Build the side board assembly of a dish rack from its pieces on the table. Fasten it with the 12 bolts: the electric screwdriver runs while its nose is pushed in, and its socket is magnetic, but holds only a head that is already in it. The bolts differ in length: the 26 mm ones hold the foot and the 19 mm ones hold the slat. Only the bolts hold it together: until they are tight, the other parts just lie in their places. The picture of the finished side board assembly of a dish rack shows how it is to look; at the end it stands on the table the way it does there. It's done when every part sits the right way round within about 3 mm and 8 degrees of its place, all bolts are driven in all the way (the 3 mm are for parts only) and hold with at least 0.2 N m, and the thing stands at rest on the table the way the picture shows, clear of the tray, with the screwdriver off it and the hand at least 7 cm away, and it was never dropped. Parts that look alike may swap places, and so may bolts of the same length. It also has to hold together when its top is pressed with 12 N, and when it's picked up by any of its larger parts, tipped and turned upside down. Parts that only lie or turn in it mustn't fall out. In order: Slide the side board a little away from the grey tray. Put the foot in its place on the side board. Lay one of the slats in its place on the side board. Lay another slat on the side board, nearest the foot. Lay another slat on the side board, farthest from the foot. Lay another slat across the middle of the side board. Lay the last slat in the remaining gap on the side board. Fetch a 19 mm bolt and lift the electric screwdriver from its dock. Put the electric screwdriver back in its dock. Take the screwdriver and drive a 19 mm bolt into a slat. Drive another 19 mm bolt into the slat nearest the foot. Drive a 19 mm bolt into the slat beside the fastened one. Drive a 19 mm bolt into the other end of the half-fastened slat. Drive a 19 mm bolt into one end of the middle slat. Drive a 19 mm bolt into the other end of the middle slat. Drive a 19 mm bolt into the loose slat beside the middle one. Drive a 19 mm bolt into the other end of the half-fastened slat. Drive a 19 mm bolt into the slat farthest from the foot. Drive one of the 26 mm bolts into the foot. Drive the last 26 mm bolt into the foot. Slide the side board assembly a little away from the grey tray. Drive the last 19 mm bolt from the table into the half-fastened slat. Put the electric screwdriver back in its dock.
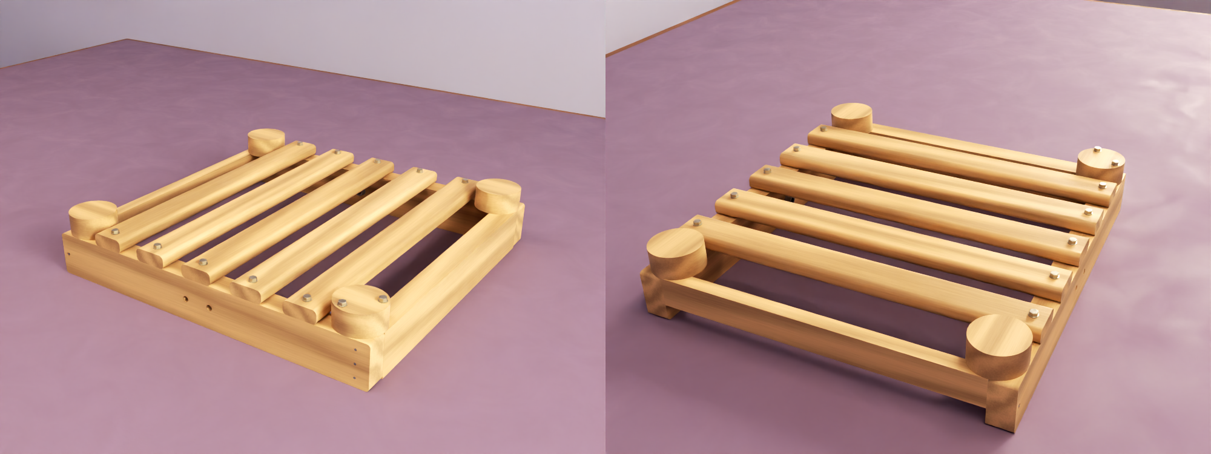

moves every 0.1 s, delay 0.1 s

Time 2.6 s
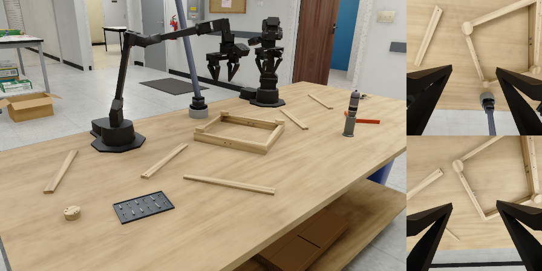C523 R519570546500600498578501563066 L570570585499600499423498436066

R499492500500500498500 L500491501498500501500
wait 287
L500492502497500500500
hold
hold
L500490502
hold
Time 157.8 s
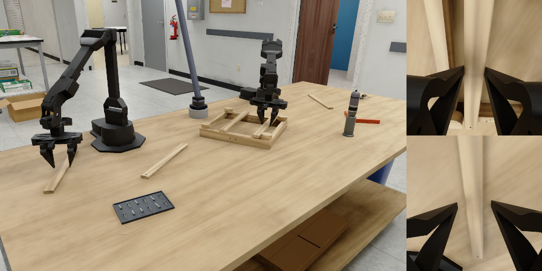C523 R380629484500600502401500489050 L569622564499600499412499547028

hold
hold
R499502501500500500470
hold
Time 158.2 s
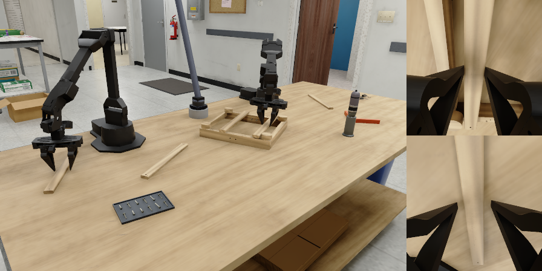C523 R380631484500600502401501489045 L569622564499600499412499547028

hold
R500500500
hold
R500500500
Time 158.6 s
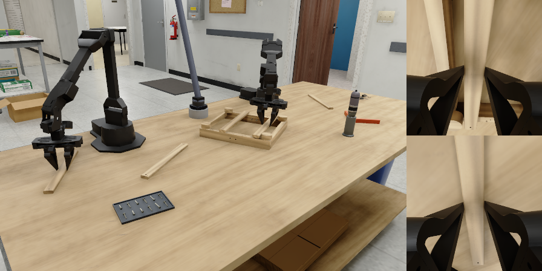C523 R380631484500600502401501489028 L569622564499600499412499547028

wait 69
L500492496
L499499496498499501500
L499501496
L499502497
hold
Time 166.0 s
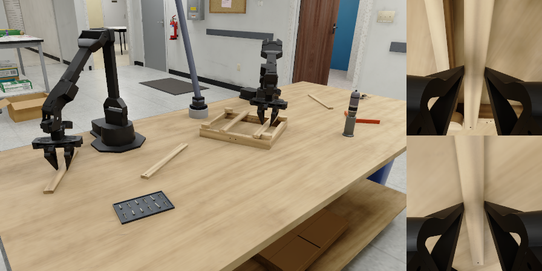C523 R380631484500600502401501489028 L569622563498600499411499547028

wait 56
L499499498
L499499499500500500500
L500498499
L500498500
hold
hold
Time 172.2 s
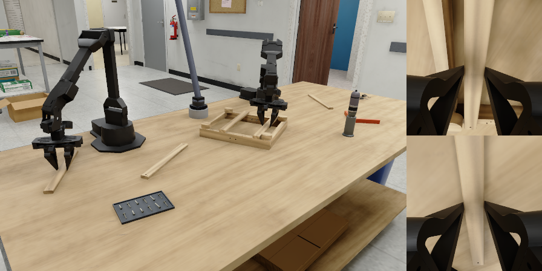C523 R380631484500600502401501489028 L569623564499600499411499546028

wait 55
L500497499500500500514
L500497499500500500508
L500497499
hold
hold
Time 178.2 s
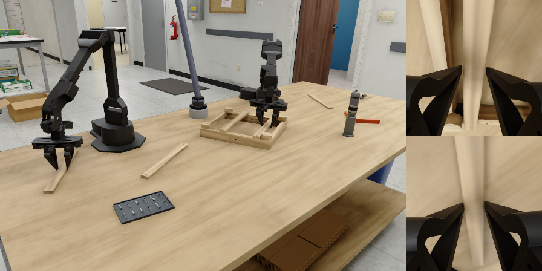C523 R380631484500600502401501489028 L569623564499600500411499546036

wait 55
R500498499 L499491497498500501500
R498490497497500501500 L499477496496500501500
R497479494496500502500 L499460495494500502500
R499468493495499502500 L501445495492500502500
R503458492495497502500 L505433497491499502505
R515458489496491502500 L513431502490498501500
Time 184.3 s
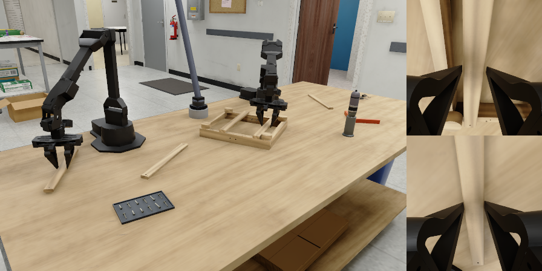C523 R380628485500600501401500489028 L569620564499600501412498547036

R529462487497485502500 L523437509491497500500
R546468484497478501500 L535450520493496499500
R558472482497473501500 L545462530495495498500
R567474483497470501500 L553471536496494497500
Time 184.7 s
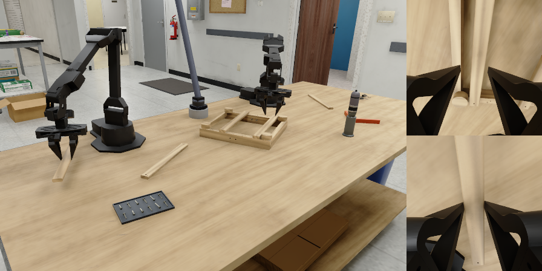C523 R390619482500600502404500474028 L576609568499600497410501544041

R572475484497469500500 L557475540496493497505
R574477487498468500500 L560477543496493497500
R576479489498469500500 L561477544496493497506
R576479492498469500500 L560477544497493496500
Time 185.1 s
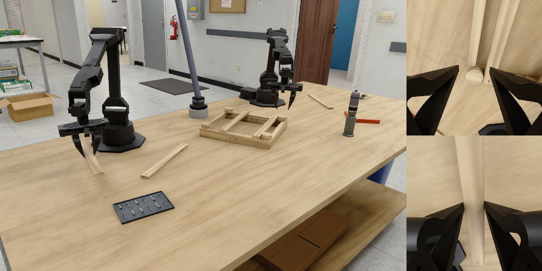C523 R414614478499600503420501440028 L595606583503600499407504537049

R575479496498469499500 L559479545497492496500
R573477504497470499500 L557481546498492496500
R572476513496471498500 L557485549498492496500
R571476523496472498500 L556489552499493496500
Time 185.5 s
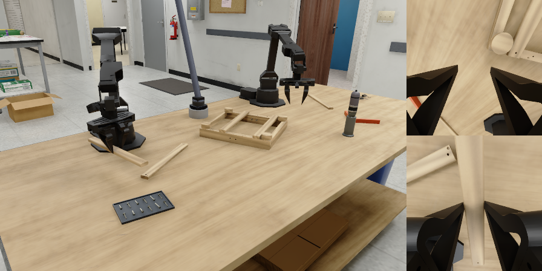C523 R434609478499600501440501420028 L611605595507600501405506530049

R570477529497473498500 L554494555499493497504
R568479533498474499500 L552498557500493497500
R567482535499475499500 L551501558500493497497
R567483536499475499500 L550502558500493497500
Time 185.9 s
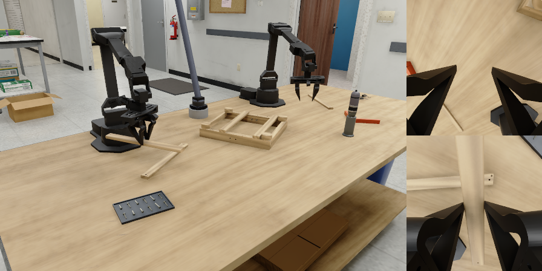C523 R455605487499600501465501406028 L627607612509600505403507523052

R567484537499474499500 L549502558501493497500
R568484537499474499500 L547502560501493498500
R568483537499474499500 L546503562502492498500
R567483539500474499500 L544504564502492499500
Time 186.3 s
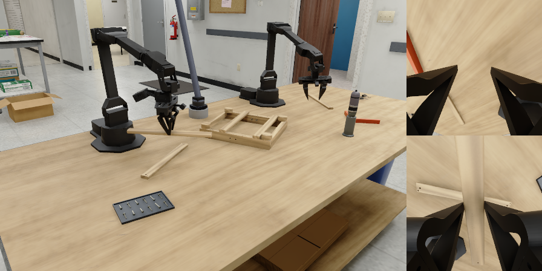C523 R475601499499600500492500400028 L642610630509599509402507517050

R565484541500474499500 L543504566502492499500
R560489547500474499500 L539504567502492499500
R554494553499475499500 L536505568502492499500
R546499560499475498500 L534508568503492501500
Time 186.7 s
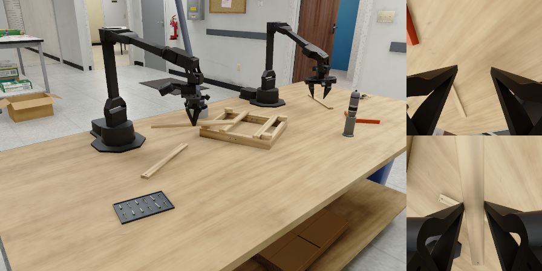C523 R494598511498600500519501402028 L655614650507599514401506510050

R539502565499476498500 L533510568504492502500
R534505568500476498500 L533509568504491502500
R532507570500476498500 L533511567504491503500
R530507571500476497500 L531511565504492503500
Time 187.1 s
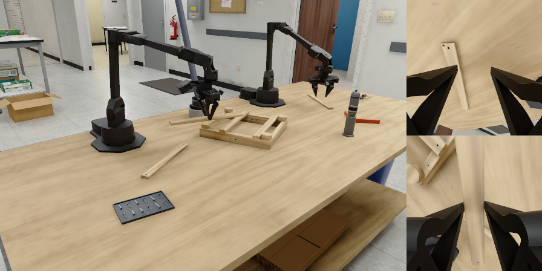C523 R505601531498600500543501410028 L665618671503598519400503502050

R530506573500476497500 L529512559503493502500
R529506573500476498500 L523515547502494501500
R529507572500476498500 L516518533501496501500
R529508571500476498500 L511517520501497500500
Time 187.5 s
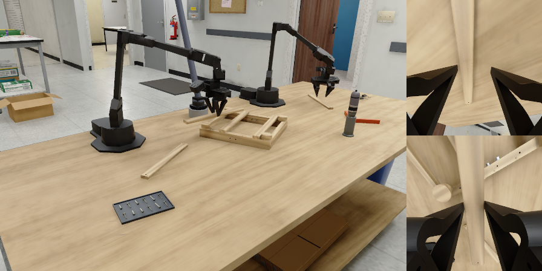C523 R514604553498600499565500424028 L672623688498597522400499494050

R529508570500476499500 L508513510
R527509568500478499500 L506508505
R524511563501479499500
R520514552501483498500
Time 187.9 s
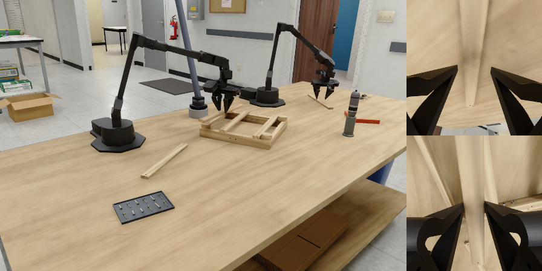C523 R522609574498600499581501442028 L674627692497597523400499493050

R516517539501488498500 L502500501
R510519525501493498500
R505518514
R503513508
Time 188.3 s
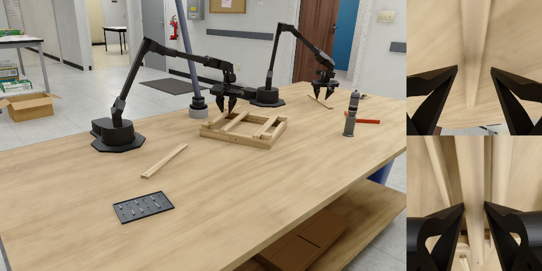C523 R526616585498600498588501453028 L674627692497597523400499493050

R500509504
hold
hold
hold
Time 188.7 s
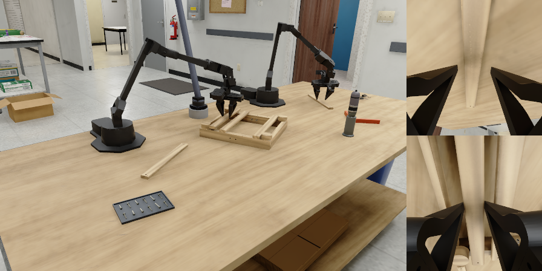C523 R526620586499600499589500454028 L674627692497597523400499493050

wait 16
R501497502
hold
hold
R501497502500500499500
hold
hold
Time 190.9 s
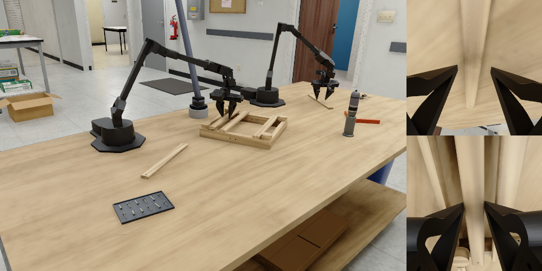C523 R526620586499600499589500454028 L674628692497597523400499493050

hold
hold
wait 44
R502497502 L502502501
R503499503 L503507501
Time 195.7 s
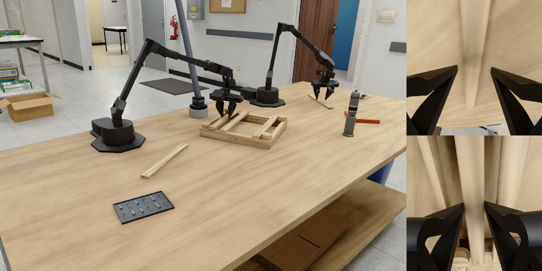C523 R526620586499600499589500454028 L674628692497597523400499493050

R502501502501500499500 L503511501
R502503502500500500500 L503513501
L502510501
R501501502
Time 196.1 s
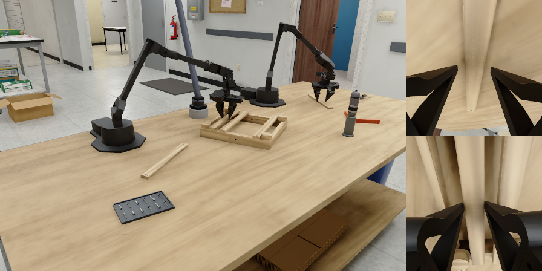C523 R526621586498600498589501454028 L675631692498597523400499493050

R501501502
L500501501500500499471
hold
hold
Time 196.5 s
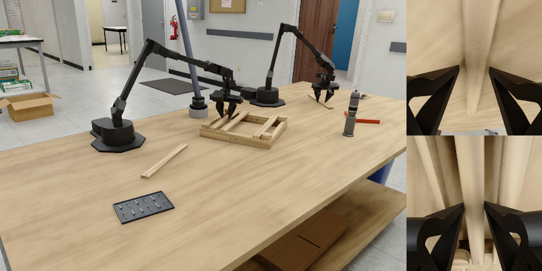C523 R525621586498600498589501454028 L675632692498597523400500493035

hold
hold
hold
hold
L500499501500499500490
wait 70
R501500502501500499514
R501500502501500499508
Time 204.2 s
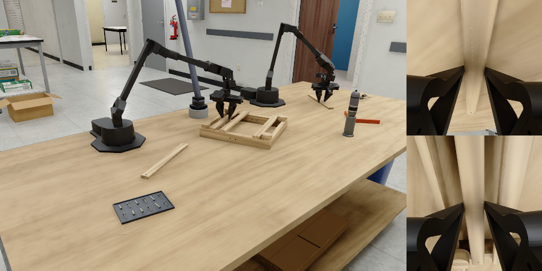C523 R526621586498600498589501454028 L675632692498597523400499493028

hold
hold
hold
hold
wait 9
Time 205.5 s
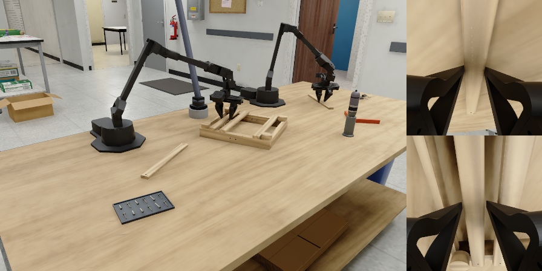C523 R526622587498600498589501454036 L675632692498597523400499493028

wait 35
R502489502501500498500 L502494500500499498500
R505472502502500495500 L505482500499499496500
R505456501503500493500 L507469499499500494500
R505441501505500492500 L507456497
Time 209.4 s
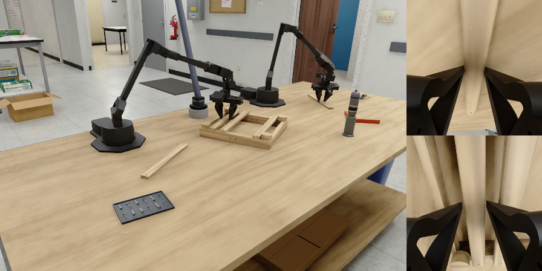C523 R525622586498600498589501454036 L674631692497597523400499492028

R501432501509500492504 L505445493497500494500
R492436499516500493500 L499439486496500496500
R485444497524501494500 L493434479494501497500
R480453493531502494500 L487431472492503499500
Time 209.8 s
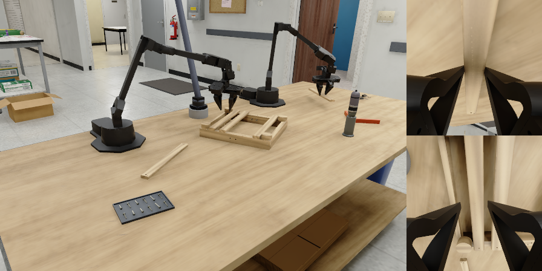C523 R523608587500599511589505454040 L673617689498598520400499493028

R482457489536505491500 L483430466489504501500
R489456484538509488500 L480433461487507502500
R499452477537512484503 L476441456485509503500
R509448469534515480500 L473456449483513503500
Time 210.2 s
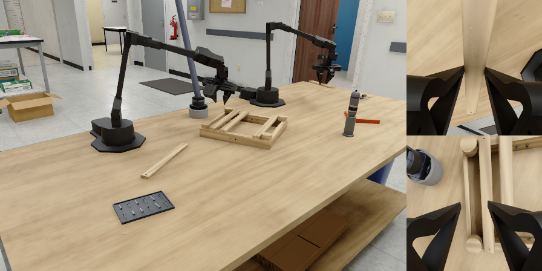C523 R518600582508588547587516454042 L667600678493599509400493500028

R517445461531518477503 L469471443481516504500
R523442453527520474500 L465483438478518504500
R526442447522521473500 L461488435477519504500
R526444442518521472500 L456491434476520505500
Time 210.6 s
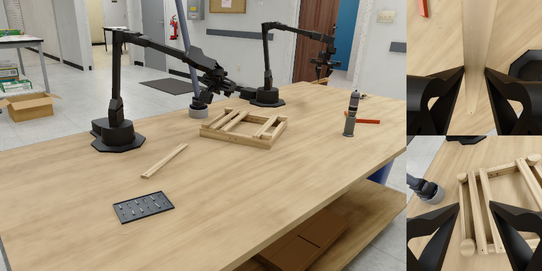C523 R524588569536566566581513443045 L657594660486599490403488519028

R523447441514521474503 L454491434476520505500
R520450441510520475500 L451489435476520506500
R516454447507518479500 L448487437476519506500
R511461458504515483500 L446484440476519507500
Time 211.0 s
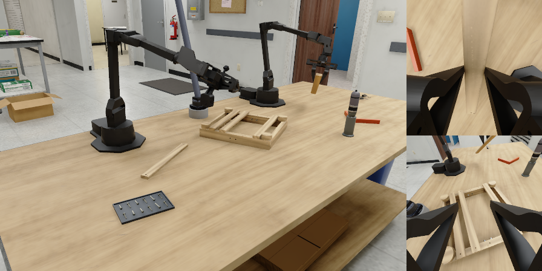C523 R531577551563546563570503429048 L642593640474592472410487542028

R506468471502510487500 L444483442476518508500
R502475484501506491500 L442484444477517510500
L441483446478516511500
L440479448478516512500
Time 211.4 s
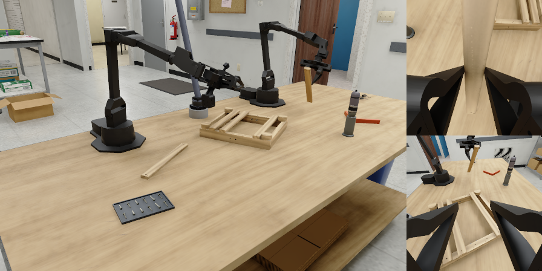C523 R533573544571539559564500423048 L625589623458580458421491560028

L440476450478516512500
L441474451478515513500
L441472451478514513500
L442469452478513514500
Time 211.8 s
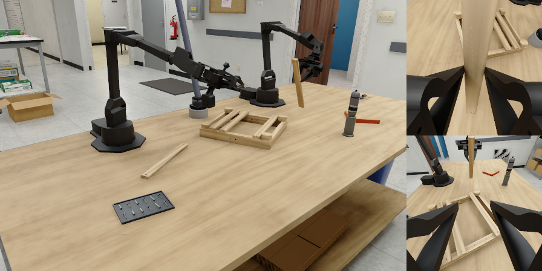C523 R534573544571539559564500423048 L607582608441563450433497574028

L442464453477513515500
L442461455477512515500
L443459455477511516500
L444457455477509517500
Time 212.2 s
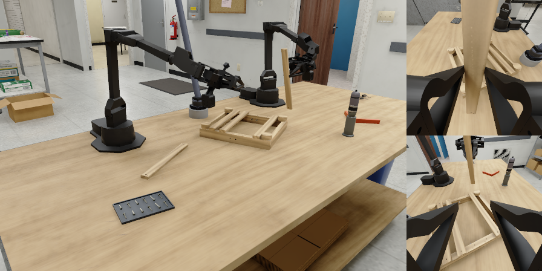C523 R533573544571539559564500423048 L590572595426541447443505582028

L446456455477508518500
L448454455477506519500
L449456456478504520500
L449462458480503522500
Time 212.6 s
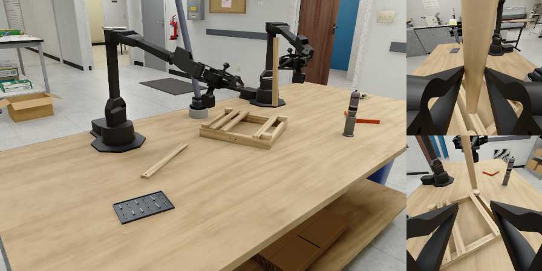C523 R533573544571539559564500423048 L574560582417514446448514584028

L448474459483503524500
L447487461487503526500
L449500462491502527500
L453510462493500526500
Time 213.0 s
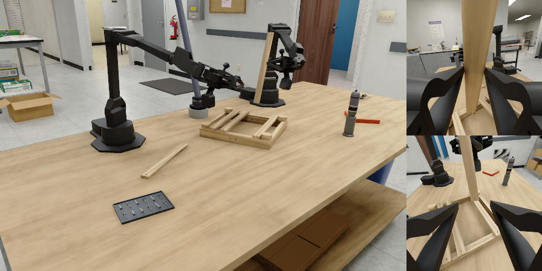C523 R533573544571539559564500423048 L559557570416485448446513583028

L460516461494497524500
L467518461495494521500
L475516464496493517500
L482512471496494513500
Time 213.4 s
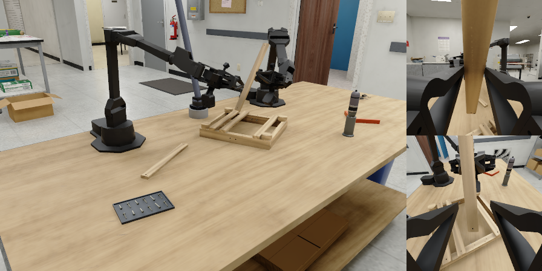C523 R533573544571539559564500423048 L548566558424466444440504580028

L488505480496495509500
L493499489
hold
hold
